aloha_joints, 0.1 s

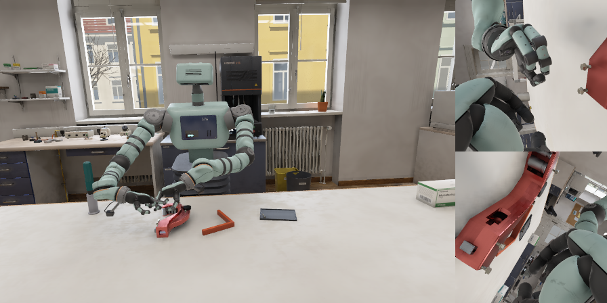R joints 46 35 -20 61 140 -88 -135, 606 -159 95, 66 65 -37, -70 71 -1, 6, tips 15 26 90, 15 53 91, 5 36 62. L joints 64 9 -39 59 80 -42 -71, 643 -115 116, 68 -27 -69, 19 96 -19, 7, tips 15 -25 91, 15 -54 92, 5 -36 62. Torso joints 221. Base. Camera 1522 67 515, -97 5 -22, 6 100 -3
[1.125, 0.164, -0.675, 1.025, 1.391, -0.733, -1.240, 0.09, 0.015, -0.025, 0.091, 0.015, -0.054, 0.092, 0.005, -0.036, 0.062, 0.803, 0.613, -0.344, 1.064, 2.440, -1.533, -2.362, 0.08, 0.015, 0.026, 0.090, 0.015, 0.053, 0.091, 0.005, 0.036, 0.062, 0.221, 0.000, 0.000, 0.000]

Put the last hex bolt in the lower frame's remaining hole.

[1.125, 0.163, -0.675, 1.025, 1.390, -0.733, -1.240, 0.09, 0.015, -0.025, 0.091, 0.015, -0.054, 0.092, 0.005, -0.037, 0.061, 0.810, 0.633, -0.341, 1.104, 2.442, -1.530, -2.320, 0.08, 0.015, 0.026, 0.090, 0.015, 0.054, 0.091, 0.005, 0.036, 0.061, 0.221, 0.000, 0.000, 0.000]
